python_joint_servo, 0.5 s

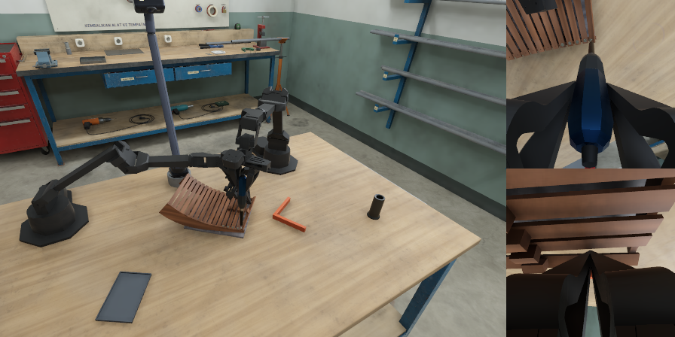R joints 72 59 35 -16 55 28, 311 177 46, 37 43 -82, -77 64 0, 0. L joints 46 26 55 1 86 -7, 419 87 215, 13 -17 -98, 80 59 0, 27. Camera 1048 -253 751, -72 43 -54, 49 87 4
right.servo_j([1.265, 1.023, 0.612, -0.271, 0.959, 0.484])
right.gripper.move(0.000)
left.servo_j([0.809, 0.457, 0.967, 0.024, 1.509, -0.126])
left.gripper.move(0.027)

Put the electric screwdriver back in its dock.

left.gripper.move(0.017)
